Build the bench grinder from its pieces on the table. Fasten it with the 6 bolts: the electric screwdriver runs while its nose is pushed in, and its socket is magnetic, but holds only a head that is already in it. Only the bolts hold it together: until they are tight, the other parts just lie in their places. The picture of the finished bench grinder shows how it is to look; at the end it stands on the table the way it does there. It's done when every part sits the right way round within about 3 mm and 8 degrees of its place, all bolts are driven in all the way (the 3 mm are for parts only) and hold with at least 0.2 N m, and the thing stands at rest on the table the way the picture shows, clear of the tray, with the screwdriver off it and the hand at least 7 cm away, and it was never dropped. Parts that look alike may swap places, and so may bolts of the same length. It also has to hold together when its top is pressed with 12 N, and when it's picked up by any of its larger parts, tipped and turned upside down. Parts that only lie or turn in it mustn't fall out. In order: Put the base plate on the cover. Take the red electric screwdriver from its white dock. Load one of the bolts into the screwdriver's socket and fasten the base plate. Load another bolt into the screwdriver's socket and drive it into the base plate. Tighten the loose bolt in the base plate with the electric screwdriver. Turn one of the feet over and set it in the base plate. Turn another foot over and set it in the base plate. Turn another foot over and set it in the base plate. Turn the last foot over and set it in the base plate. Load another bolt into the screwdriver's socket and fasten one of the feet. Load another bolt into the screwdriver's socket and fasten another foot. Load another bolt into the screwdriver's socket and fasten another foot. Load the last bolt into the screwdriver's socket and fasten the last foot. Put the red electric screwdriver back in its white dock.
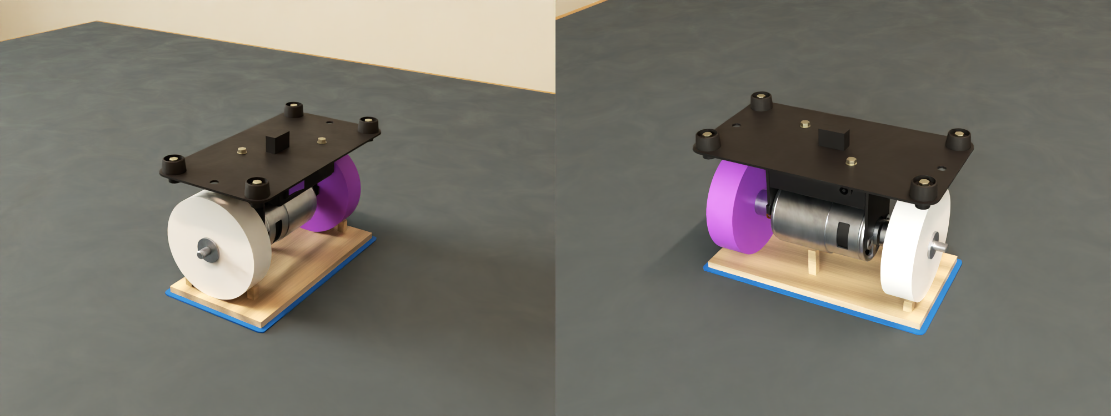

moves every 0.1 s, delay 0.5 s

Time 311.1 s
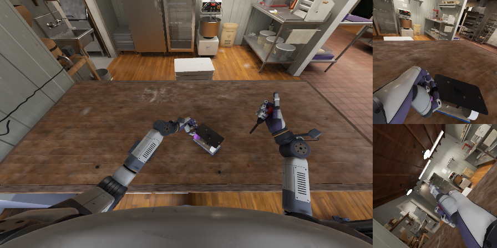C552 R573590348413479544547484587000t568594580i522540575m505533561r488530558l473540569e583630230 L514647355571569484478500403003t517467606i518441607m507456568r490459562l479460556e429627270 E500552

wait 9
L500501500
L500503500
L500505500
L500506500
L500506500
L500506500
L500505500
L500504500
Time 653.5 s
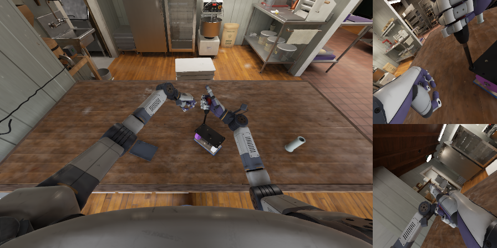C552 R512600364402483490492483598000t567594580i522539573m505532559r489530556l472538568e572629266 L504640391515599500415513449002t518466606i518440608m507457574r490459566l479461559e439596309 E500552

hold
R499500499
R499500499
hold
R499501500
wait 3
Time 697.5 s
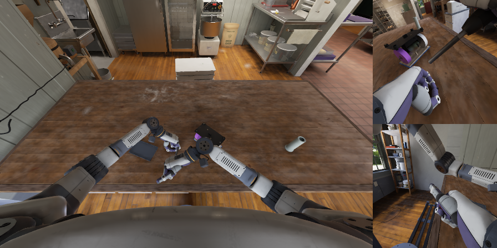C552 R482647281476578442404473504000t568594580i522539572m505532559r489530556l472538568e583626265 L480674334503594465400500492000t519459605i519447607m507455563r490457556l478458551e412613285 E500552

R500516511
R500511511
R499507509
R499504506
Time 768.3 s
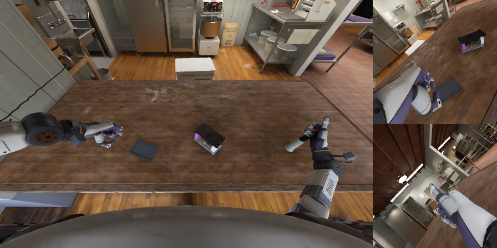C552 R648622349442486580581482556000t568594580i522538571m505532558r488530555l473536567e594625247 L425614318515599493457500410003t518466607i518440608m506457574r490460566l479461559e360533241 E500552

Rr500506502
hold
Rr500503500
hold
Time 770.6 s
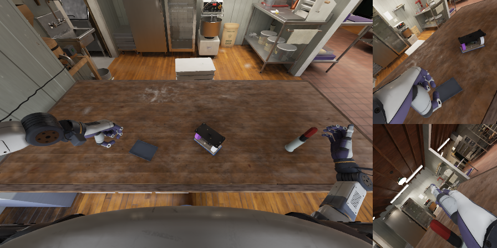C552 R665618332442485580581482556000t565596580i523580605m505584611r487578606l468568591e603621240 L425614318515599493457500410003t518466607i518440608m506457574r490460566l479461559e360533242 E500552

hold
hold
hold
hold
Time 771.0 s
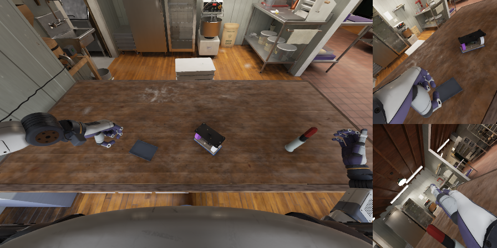C552 R668617328442485580581482555000t565596580i523580605m505584611r487578606l468568591e605619239 L425614318515599493457500410003t518466607i518440608m506457574r490460566l479461559e360533241 E500552

hold
hold
hold
hold
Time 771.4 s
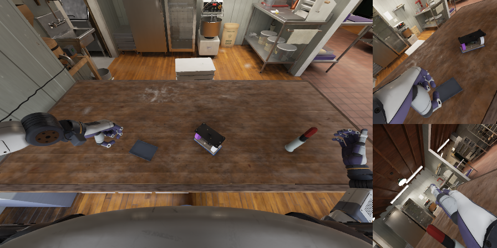C552 R668617328442485580581482556000t565596580i523580605m505584611r487578606l468568591e605619239 L425614318515599493457500410003t518466607i518440608m506457574r490460566l479461559e360533242 E500552

hold
hold
hold
hold
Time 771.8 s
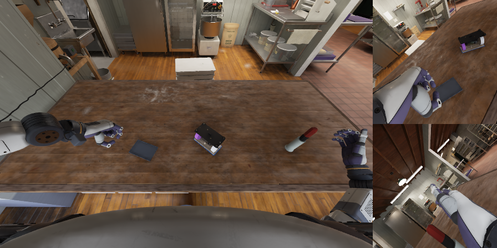C552 R668617328442485580581482556000t565596580i523580605m505584611r487578606l468568591e605619239 L425614318515599493457500410003t518466607i518440608m506457574r490460566l479461559e360533241 E500552

done
